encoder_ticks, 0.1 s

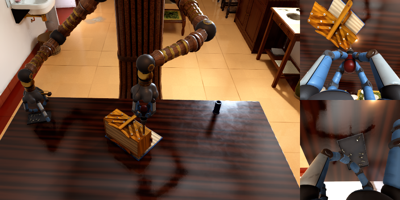R joints 94 46 -87 86 46 -89 38, 505 -660 813, -1 1 -100, 68 -73 -1, 10, tips 0 -15 163, 146 0 158, 0 15 163, -146 0 157. L joints 20 85 -90 72 85 -86 7, 806 39 1097, 2 -3 -100, -70 72 -3, 28, tips 0 23 178, 23 0 177, 1 -24 178, -24 0 178. Torso joints 466. Base. Camera 1720 48 1982, -75 2 -66, 1 100 2
3117,2573,1056,3024,2575,1033,2483,10,0,-15,163,146,0,158,0,15,163,-146,0,157,2272,3010,1022,2872,3012,1068,2128,28,0,23,178,23,0,177,1,-24,178,-24,0,178,466,0,0,2048

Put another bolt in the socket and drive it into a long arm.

3116,2573,1056,3022,2575,1033,2482,10,0,-15,163,145,0,158,0,15,162,-145,0,157,2271,3012,1023,2871,3014,1066,2127,13,-2,-4,160,-15,1,150,1,19,147,14,-2,152,466,0,0,2048
